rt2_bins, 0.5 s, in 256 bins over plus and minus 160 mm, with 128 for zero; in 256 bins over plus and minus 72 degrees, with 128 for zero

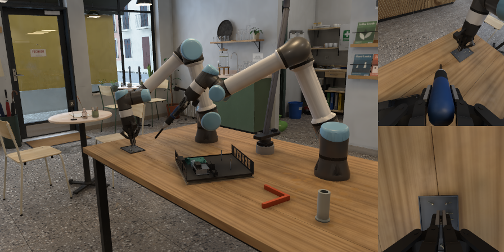R 525 -545 67, -11 12 -99, 99 -10 -12, 2. L 410 -252 258, 43 -51 -75, -64 -75 14, 32. Camera 1423 1109 567, -61 -76 -22, -78 63 -3

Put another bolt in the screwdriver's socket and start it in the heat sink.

0 126 164 137 123 149 65 255 128 128 128 128 128 128 255
